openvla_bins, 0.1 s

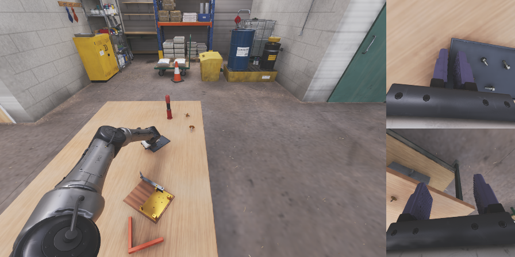R 375 462 149, 0 79 61, 70 44 -57, 66. L -301 118 1015, -38 49 79, 66 -45 59, 13. Base. Head 61 38. Camera 735, 0 -79 -61

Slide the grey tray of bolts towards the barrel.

128 128 128 128 128 128 179 127 128 128 128 128 128 0 128 128 128 128 128
